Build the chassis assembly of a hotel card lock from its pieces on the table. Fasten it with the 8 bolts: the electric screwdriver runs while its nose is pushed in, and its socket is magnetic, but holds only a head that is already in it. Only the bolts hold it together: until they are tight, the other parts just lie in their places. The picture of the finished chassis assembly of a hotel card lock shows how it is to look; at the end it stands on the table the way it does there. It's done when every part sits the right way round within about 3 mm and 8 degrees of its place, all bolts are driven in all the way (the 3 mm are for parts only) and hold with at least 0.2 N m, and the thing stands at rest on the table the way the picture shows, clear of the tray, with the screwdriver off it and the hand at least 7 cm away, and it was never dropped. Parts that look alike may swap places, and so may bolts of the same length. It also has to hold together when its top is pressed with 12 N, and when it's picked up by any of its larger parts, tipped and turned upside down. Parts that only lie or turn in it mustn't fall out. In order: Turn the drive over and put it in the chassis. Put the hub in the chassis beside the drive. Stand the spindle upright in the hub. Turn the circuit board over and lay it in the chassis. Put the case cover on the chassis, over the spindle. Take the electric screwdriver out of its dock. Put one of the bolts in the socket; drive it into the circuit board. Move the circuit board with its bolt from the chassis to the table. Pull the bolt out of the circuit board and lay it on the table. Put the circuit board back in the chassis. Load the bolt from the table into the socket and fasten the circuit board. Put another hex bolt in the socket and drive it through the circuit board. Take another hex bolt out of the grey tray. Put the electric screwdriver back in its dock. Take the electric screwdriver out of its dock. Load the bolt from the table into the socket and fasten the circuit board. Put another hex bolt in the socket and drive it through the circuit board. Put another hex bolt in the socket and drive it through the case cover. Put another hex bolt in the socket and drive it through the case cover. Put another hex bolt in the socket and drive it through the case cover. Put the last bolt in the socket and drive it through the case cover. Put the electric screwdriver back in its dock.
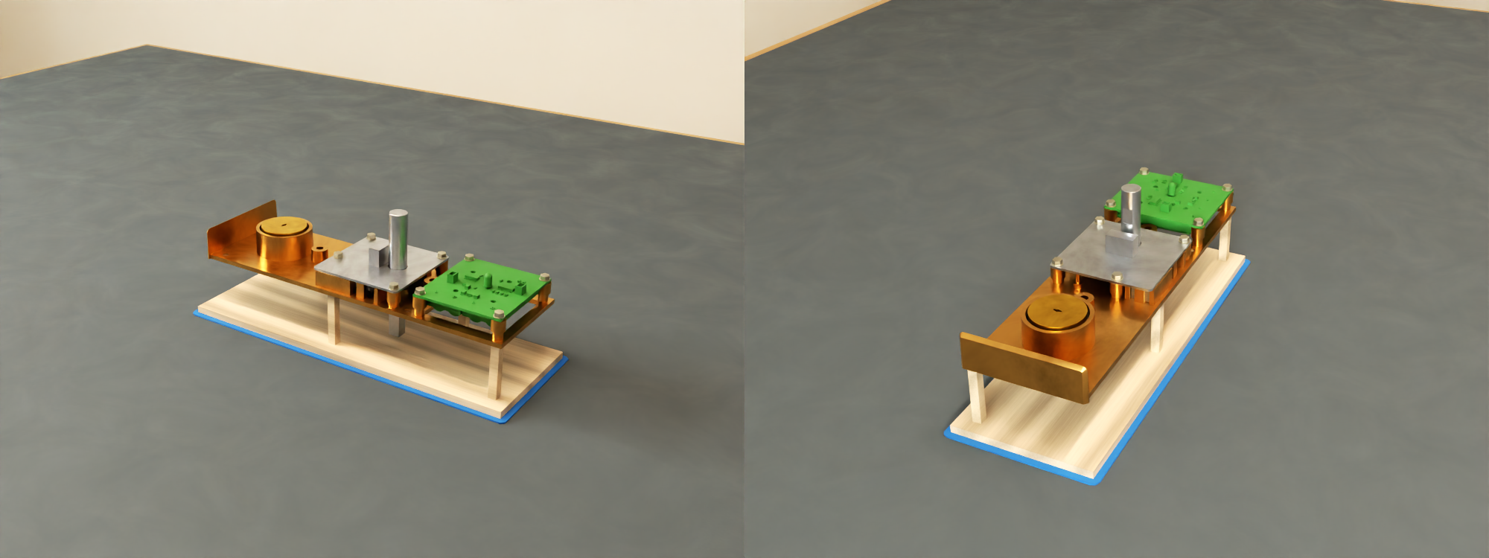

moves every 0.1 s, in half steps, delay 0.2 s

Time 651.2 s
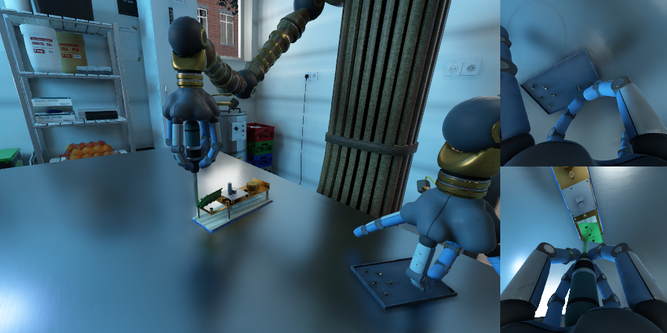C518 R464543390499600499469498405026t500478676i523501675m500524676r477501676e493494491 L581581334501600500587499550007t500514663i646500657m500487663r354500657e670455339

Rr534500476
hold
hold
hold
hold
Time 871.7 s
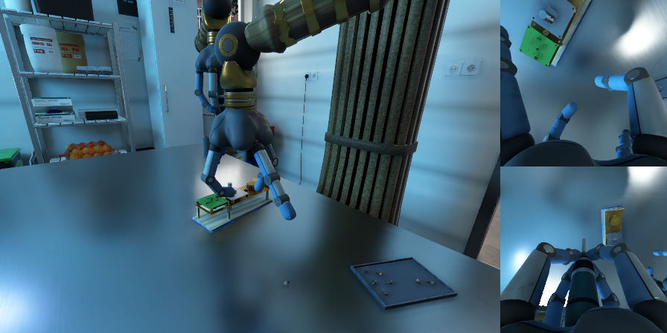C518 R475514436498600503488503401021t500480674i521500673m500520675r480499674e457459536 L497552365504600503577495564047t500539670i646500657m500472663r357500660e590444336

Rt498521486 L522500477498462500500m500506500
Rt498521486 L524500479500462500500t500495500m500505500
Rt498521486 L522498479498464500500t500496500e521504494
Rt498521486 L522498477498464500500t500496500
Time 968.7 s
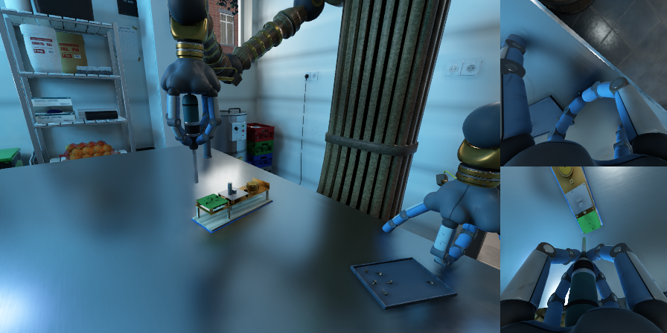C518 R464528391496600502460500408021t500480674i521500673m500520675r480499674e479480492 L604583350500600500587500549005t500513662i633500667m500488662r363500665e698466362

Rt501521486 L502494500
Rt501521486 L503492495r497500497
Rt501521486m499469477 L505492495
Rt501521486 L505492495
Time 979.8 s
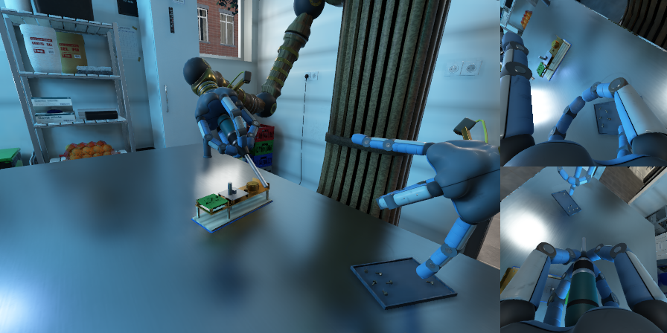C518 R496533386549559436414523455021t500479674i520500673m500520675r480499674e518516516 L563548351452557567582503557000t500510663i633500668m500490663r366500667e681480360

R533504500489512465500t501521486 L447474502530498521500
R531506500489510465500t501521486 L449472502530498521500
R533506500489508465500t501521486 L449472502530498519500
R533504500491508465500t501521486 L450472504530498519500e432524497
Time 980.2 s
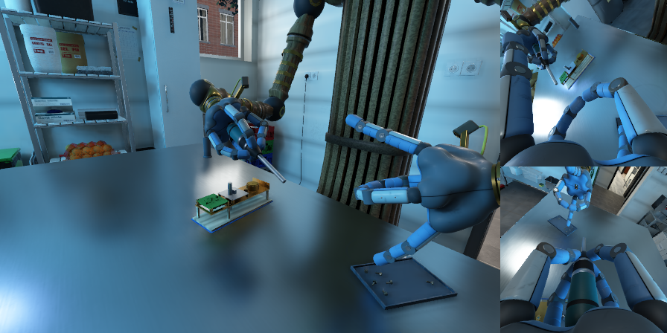C518 R503534385557539427419543460021t500479674i520500673m500520675r480499674e527520518 L551541351444531577581502558000t500510663i633500668m500490663r366500667e669488360

R533504500491506465500t501521486 L454474503528498519500
R533504500491506465500t501521486 L460478502523498516500
R529504501492504467500t501521486 L470484504516500511500
R524504499493502473500t501521486 L482488503512500508500
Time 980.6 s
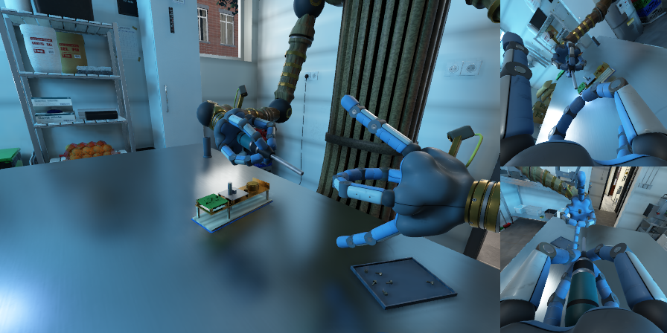C518 R510535384560518422431561460021t500479674i520500673m500520675r480499674e535522520 L541535351441507581581500559000t500510663i633500668m500490663r366500667e655493360

R520504500496502478500t501521486 L490492502
R515502501497502486500t501521486
R507498503t501521486
R503496504500500498500t501521486
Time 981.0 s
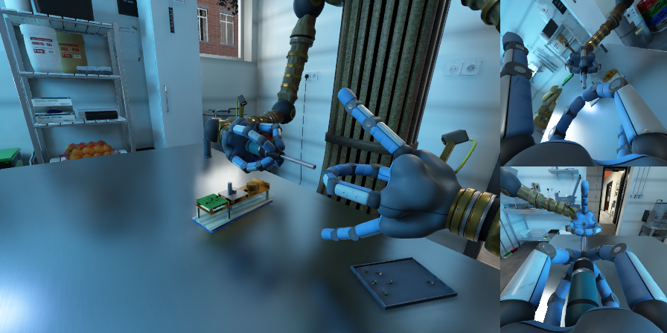C518 R515535383561504421441570459021t500479674i520500673m500520675r480499674e538523520 L538534351441501581581500559000t500510663i633500668m500490663r366500667e651494361

R500496502500500500500t501521486
Rt501521486
Rt501521486
R501498504t501521486
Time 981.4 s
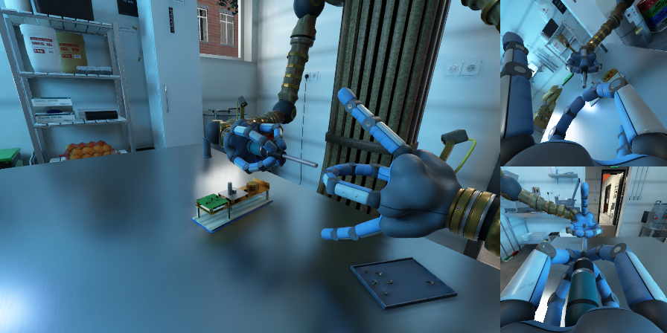C518 R515535383561503421442570459021t500479674i520500673m500520675r480499674e538523520 L538534351441501581581499559000t500510663i633500668m500490663r366500667e651494361

Rt501521486
Rt501521486
Rt501521486
Rt501521486
Rt501521486m500469478
Rt501521486
Rt501521486m500469477
Rt501521486
Rt501521486
Rt501521486
Rt501521486
Rt501521486
Rt501521486
Rt501521486 Lm500501499
Rt501521486
Rt501521486 Lm500502499
Rt501521486
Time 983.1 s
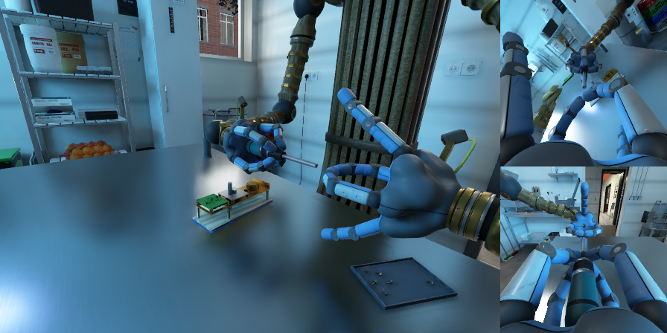C518 R515535383561503421442570459021t500479674i520500673m500520675r480499674e538523520 L538534351441501581581499559000t500509662i633500668m500490663r366500667e651494361

Rt501521486
Rt501521486
Rt501521486
Rt501521486
Rt501521486
Rt501521486
Rt501521486
Rt501521486
Rt501521486
Rt501521486
Rt501521486m501469477
Rt501521486
Rt501521486
Rt501521486
Rt501521486
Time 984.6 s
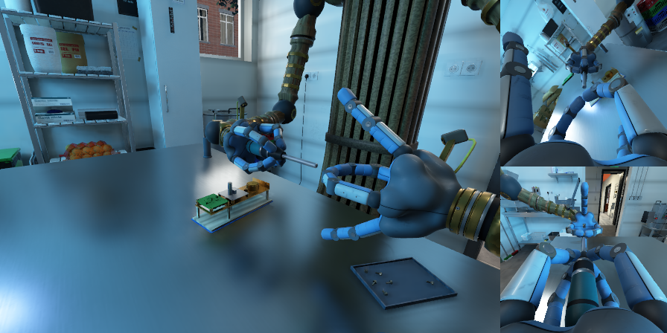C518 R515535383561503421442570459021t500479674i521500673m500520675r480499674e538523520 L538534351441501581581499559000t500509662i633500668m500490663r366500667e651494361

Rt501521486
Rt501521486
Rt501521486
Rt501521486
Rt501521486
Rt501521486
Rt501521486
Rt501521486
Rt501521486
Rt501521486r529500480
Rt501521486
Rt501521486
Rt501521486
Rt501521486
Rt501521486 Lm500503498
Rt501521486
Rt501521486
Rt501521486
Rt501521486 Lm500502498
Rt501521486
Rt501521486 Lm500503498r499500500
Rt501521486 L496498511t500496497m500507495
Rt501521486 L488498521t500492494i504500497m500512490r504500503
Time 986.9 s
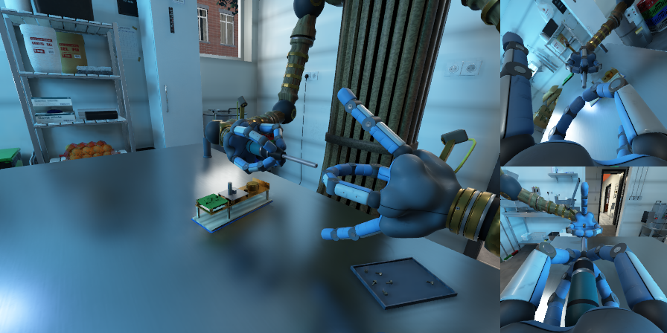C518 R515535383561503421442570459021t500479674i521500673m500520675r480499674e538523520 L538534351441501581581499559000t500510663i633500668m500490662r366500667e651494361

Rt501521486 L483498528t500490492i501500499m500516487r508500505
Rt501521486 L481498530500500502500i499500501r508500505e495506505
Rt501521486 L485500525i498500502r508500505
Rt501521486 L489498518i499500501r508500505
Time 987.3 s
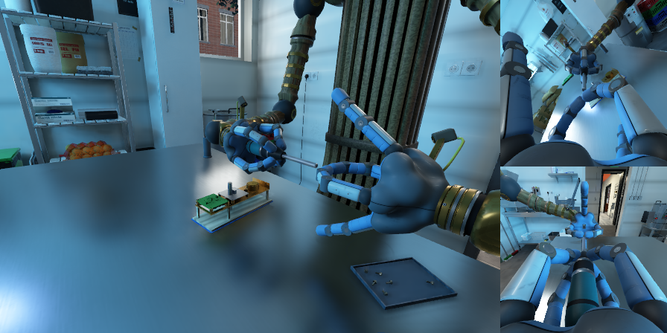C518 R515535383561503421442570459021t500479674i521500673m500520675r480499674e538523520 L535534355441501581581500559000t500509662i632500669m500491662r371500670e651496362

Rt501521486 L492498514t500490492r507500504
Rt501521486 L492498514i498500501
Rt501521486 L493498516r503500501
Rt501521486 L491498518i498500501r502500501
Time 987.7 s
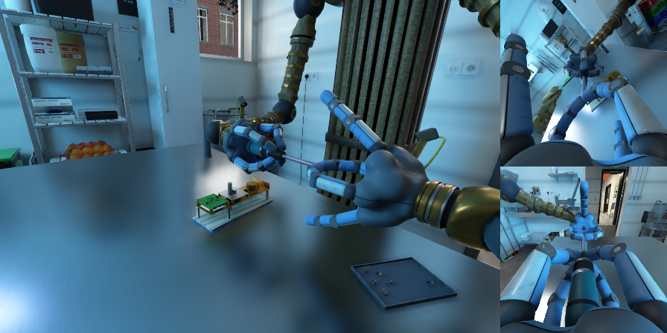C518 R515535383561503421442570459021t500479674i521500673m500520675r480499674e538523520 L533534358441500581581500559000t500509662i630500670m500491662r379500675e651497363

Rt501521486 L491500518i496500502r502500501
Rt501521486 L491500516i495500503r503500501
Rt501521486i472499481 L494500513i495500502r502500501
Rt501521486m500469477 L500498508i496500502m502516487r502500500
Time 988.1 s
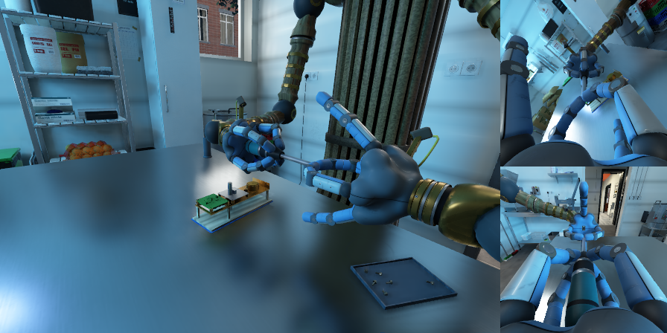C518 R514536384561504421442570459021t500480674i520500673m500520675r480499674e538523520 L532534360441500581581500559000t500509662i626500672m500490662r382500676e651498364

Rt501521486 L503498504i497500502
Ri472500481 L506498499t500492495i495500502m504514490
Rt501521486 L504498499i497500501
Rt501521486
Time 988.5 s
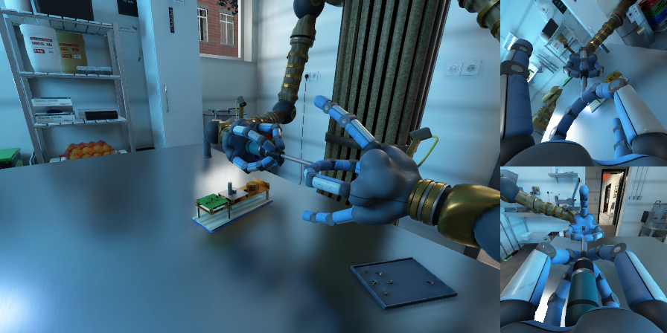C518 R514535383561504421442570459021t500479674i521499673m500520675r480499674e538523520 L532534359441500581581500559000t500507661i621500675m498492661r385500677e651497364

Rt501521486 Li497500501m504514489
Rt501521486 Li497500501
Rt501521486
Rt501521486
Rt501521486
Rt501521486
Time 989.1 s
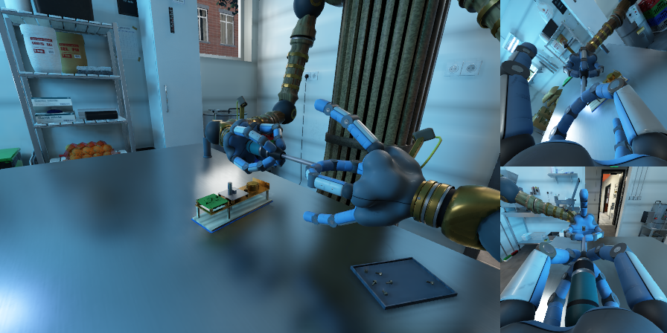C518 R515535383560503420442570459021t500479674i521500673m500520675r480499674e539523520 L533534359441500581581500559000t500507661i615500677m498492661r385500677e651497364

hold
hold
L496496509
L492496514
L491498518e495498497
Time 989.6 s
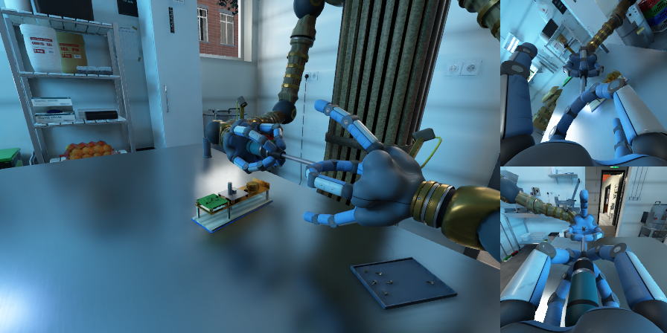C518 R515535383560503420442570458021t500479674i521499673m500520675r480499674e539523520 L532534359441500581581500559000t500507661i615500677m499492661r385500677e651497364

L491498516
hold
Rt501521486m499469478 L496498511
Rt501521486i472501481 L496496511
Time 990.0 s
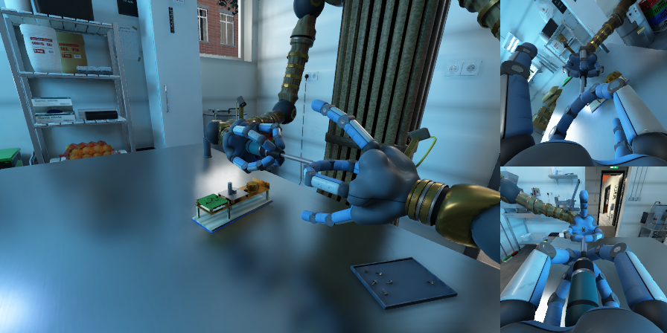C518 R514535384560502420442570458021t500479674i521499673m501520675r480499674e539523520 L531534360441500581581500559000t500507660i615500677m500493660r385500677e651497364

Rt501521486 L496494511
Rt501522486 Lt500494495m501512491
Rt501521486 L496494509
Rt501521486 L497494507
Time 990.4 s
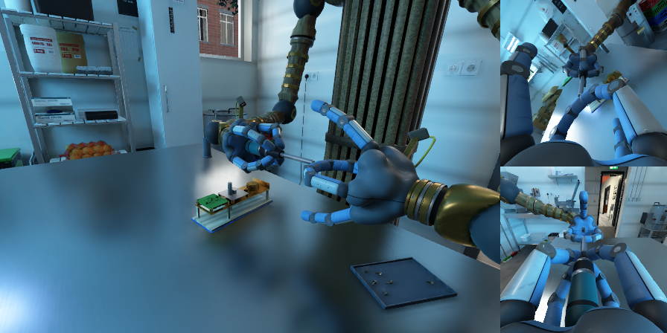C518 R514535383560502420442570458021t500479674i521499673m501520675r480499674e539523520 L531534360441500581581500559000t500505659i615500677m499494659r385500677e651497364

Rt501522486 L499496504
Rt501522486r528499481 L504496499t500493496
Rt501521486 L507494495
Rt501522486
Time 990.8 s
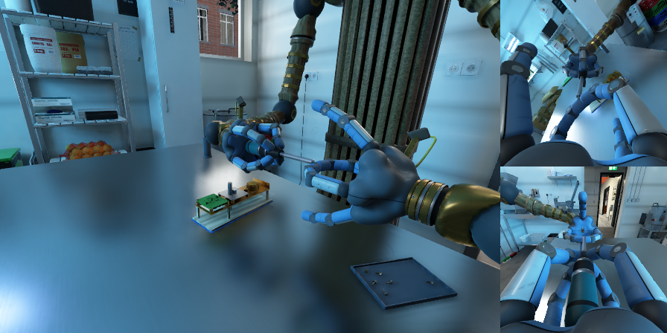C518 R514535383560502420442570458021t500479674i521499673m501520675r480499674e539523520 L532534360441500581581500559000t500506659i615500677m498495659r385500677e651497364

Rt501522486
Rt501522486 Lt500492494
Rt501522486
Rt501522485m498469478
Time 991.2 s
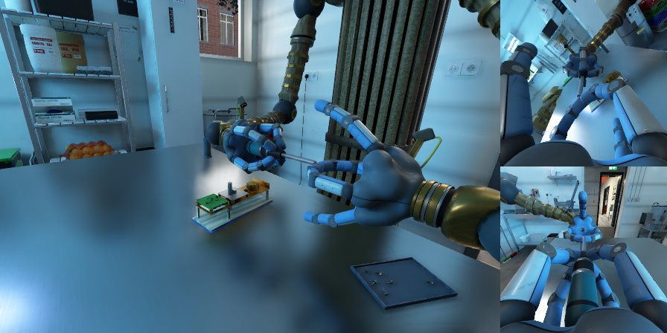C518 R515535383560502420442570458021t500479675i521499673m501520675r480499674e539523520 L533534359441500581581500559000t500506660i615500677m498495660r385500677e651497364

Rt501522485 L500496502
Rt501522485
Rt501522485
Rt501522485
Rt501522485
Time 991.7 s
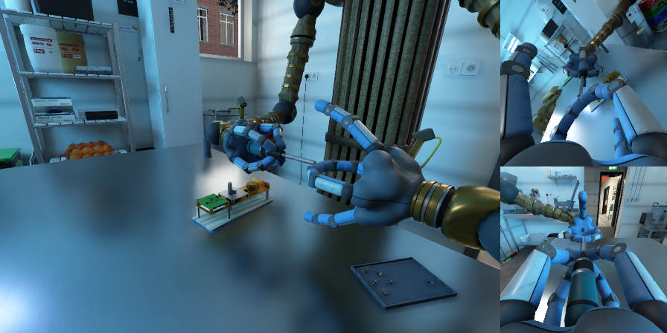C518 R515535383560502420442570458021t500479675i521500673m500520675r480499674e539523520 L533534359441500581581500559000t500506660i615500677m498495660r385500677e651497364

Rt501522485
Rt501522485
Rt501522485i472502481
Rt501522485
Rt501522485
Rt501522485
Rt501522485
Rt501522485
Rt501522485
Rt501522485
Rt501522485
Rt501522485
Rt501522485
Rt501522485
Rt501522485
Rt501522485m498470478
Rt501522485
Rt501522485i472501481
Rt501522485
Rt501522485
Rt501522485
Rt501522485
Rt501522485
Rt501522485
Rt501522485
Rt501522485
Rt501522485
Rt501522485
Rt501522485
Rt501522485
Rt501522485
Rt501522485 Lt500495496i505500498m502509492r495500498
Rt502522485 Lt500502500i517500491m502500498r482500491
Rt502522485 Lt500509502i520500488m502491502r476500486
Rt502522485 Lt500510503i516500490m502489503r480500487
Rt502522485 Lt500509503i515500489m503489504r485500488
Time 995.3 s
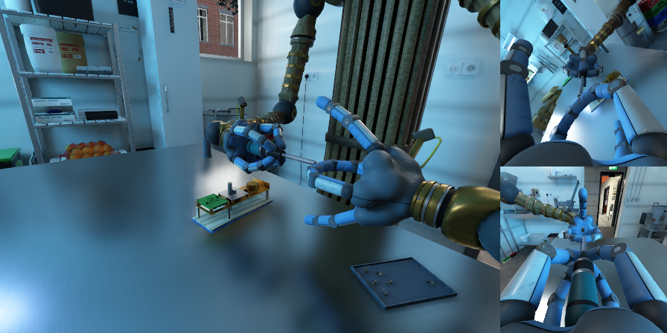C518 R515535383560502420442570458021t500479675i521499673m500520675r480498674e539523520 L533534359441500581581500559000t500509660i629500670m497493660r369500669e651497364

Rt502522484r529500480 Li511500492m503492503
Rt502522485 Li508500494m501497501r495500496
Rt502522485 Lt500500499m500500499
Rt502522485 L502498500m499501499
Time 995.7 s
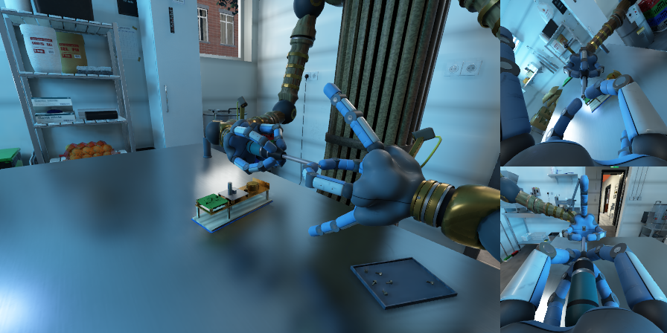C518 R515535383561503421442570458021t500479674i521500673m500520675r480499675e538523520 L532534359441500581581500559016t500517663i645500658m501482664r354500657e651497363

Rt502522485 L506498497t500499500
R497496505t501522485 L512498489i501500499m500501500
R496496509t501522485 L517498482498500500500
R492496512503498506500t501522485 L519500480492500500500t500495500m500505500
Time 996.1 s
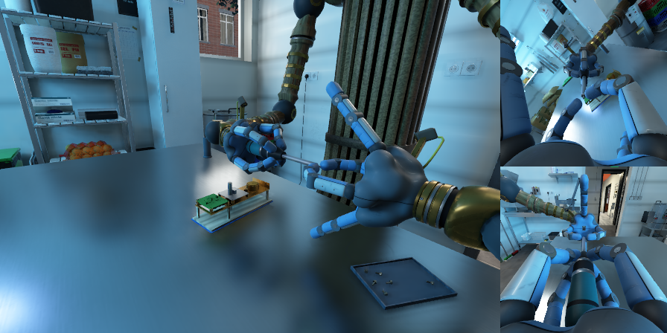C518 R515535383561503421442570459021t500479674i521500673m500520675r480499675e538523520 L534534357441500581581500559014t500517663i645500659m500483663r354500657e651497363

R488494512504496511500t501522485m500470478 L519504480486502501500
R484490511505496517500t501522485 L517506482478502502500t500495500m500505500e506480478
R482490510509494525500t501522485 L513510485472502503500t500501500i502500498m500501500
R479490508512492530500t501522485 L514512489468504502500m500499500
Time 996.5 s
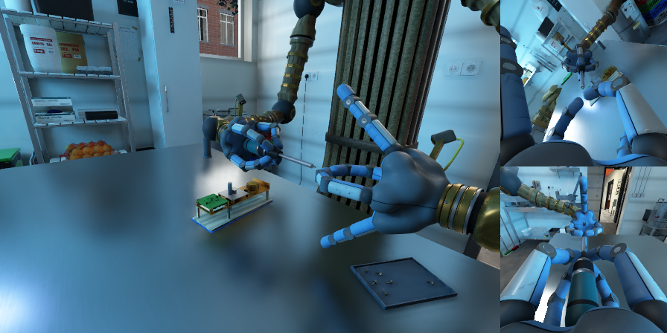C518 R512535385562510422437566459021t500479674i521500673m500520675r480499675e537522520 L537536352442508581581507558005t500512663i644500659m500487663r354500657e653494360

R479488508512492532500t501522485 L513512491464504503500
R481486506511492535500t501522485e458490496 L511512492464506503500
R483486505511490537500t501522485 L513512491464508503500
R481488506513490536500t501522485 L513512491464508503500i503500497e517476482
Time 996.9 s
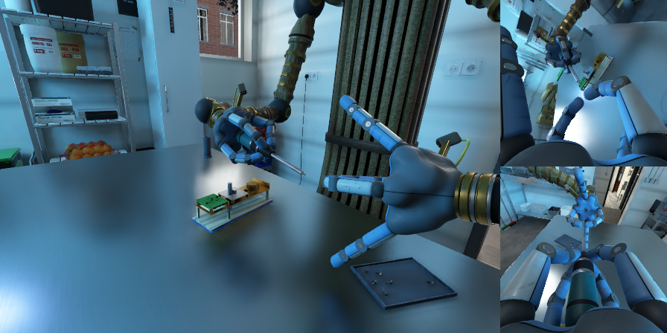C518 R508534386561532427425553460021t500479675i521500673m500520675r480499675e530521519 L540540350444527578583523551008t500514663i644500660m500486663r354500657e658490358

R483488505513492534500t501522485 L511512492464508503500
R483486505513492534500t501522485 L511512492464510501500
R485486505513492534500t501522485 L513512493465512501500
R483488505513490534500t501522485i472500482 L513512491465512501500
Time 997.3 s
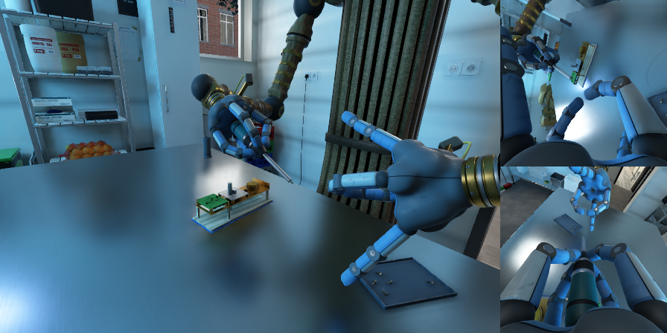C518 R503532387554554435416536459021t500479675i521500673m500520675r480499675e523518517 L543544347448546572585537537008t500514663i644500660m500486663r354500657e662486356

R482488503513490534500t501522485m500470479r529501480 L511514494465514501500
R482486503514488532500t501522485 L511512494467516500500e504474481
R483488505516486529500t501522485i472500481 L509512494467516500500
R483488505518482529500t501522485 L509510492467516498500
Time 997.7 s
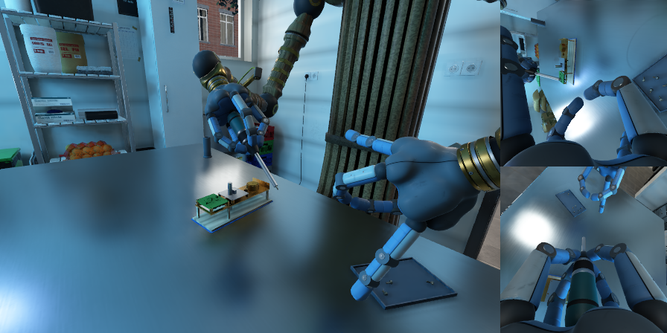C518 R499531388543572446413518455021t500479675i520500674m500520675r480499675e515514514 L545547345455563563587545517008t500514663i644500660m500486663r354500657e665481353

R485488505519480527500t501522485 L511508494469516496500
R480488504519480527500t501522485 L511504492469518496500
R482488503519480527500t501522485 L509504494469520496500
R482488503519482525500t501522485 L509502494469520496500e495466474
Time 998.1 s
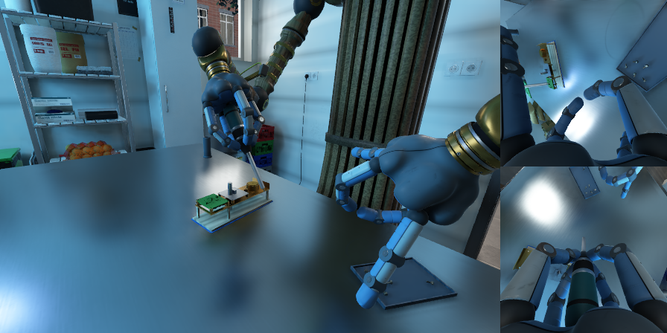C518 R495530389532587462417507444021t500479675i521500674m500520675r480499675e503507508 L548550342464578552589545494008t500514663i644500660m500486663r354500657e667476349

R483488505519482525500t501522485 L511500494471520496500
R483488505521480524500t501522485e452452463 L513500491472522493500
R484488503521480524500t501522485 L511500492472522493500
R484490503519480527500t501522485i472499481 L509502494472522493500
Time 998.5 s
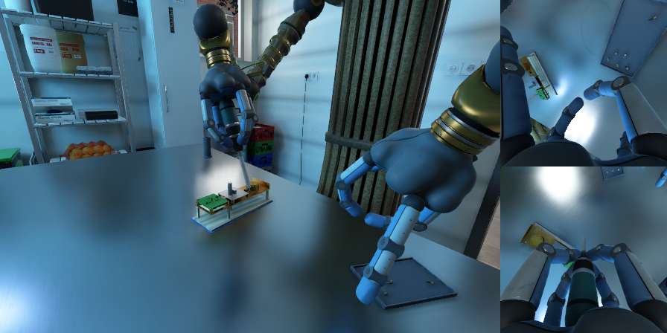C518 R490528390519596480426501433021t500479675i521500674m500520675r480499675e493498500 L550552340474589538587538470008t500514663i644500660m500486663r354500657e667469344

R484490503519480525500t501522485e453442468 L509504494472522491500
R487494505516482521500t501522485e446436476 L509510494473524489500
R485504505514488518500t501522485e456444482 L509518494475524489500
R493514503509492513500t501522485e475464487 L509528496475524489500
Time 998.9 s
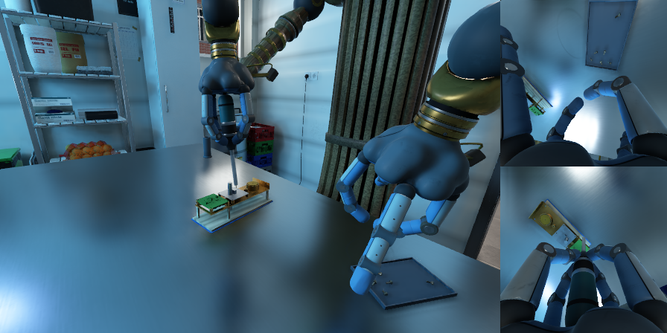C518 R486528390503600496436499423021t500479675i521500674m500520675r480499675e484487494 L553554337485596522582525448008t500514663i644500660m500486663r354500657e664462340

R496516503505494507500t501522485 L509534494475524489500
R501514504t501522485 L509540496479522488500
R500510502t501522485 L509546494482518489500
R500506502t501522485 L506552497486514492500e464508495
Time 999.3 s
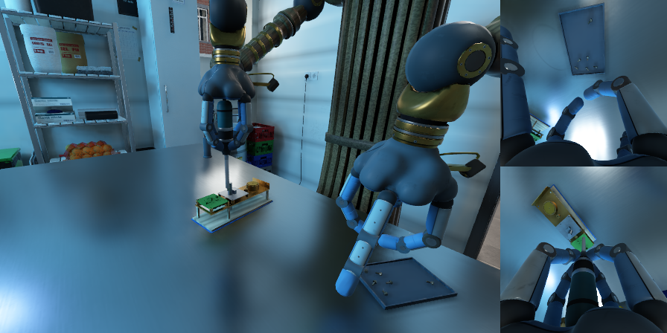C518 R485532390496600501440499420021t500479675i521500674m500520675r480499675e481483492 L555562335496600507572508431008t500514663i644500660m500486663r354500657e657459337

Rt501522485 L504556501491508494500
Rt501522485 L502552502493504497500
Rt501522485 L500546502
Rt501522485 L503534504
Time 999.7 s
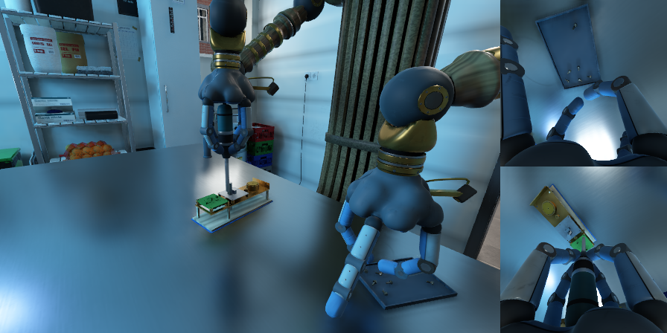C518 R485533390496600501440499420021t500479675i521500674m500520675r480499675e481483493 L556575334501600500567499426008t500514663i644500660m500486663r354500657e651463337

Rt501522485 L503522504
Rt501522485 L500510502
Rt501522485 L500502502
Rt501522485
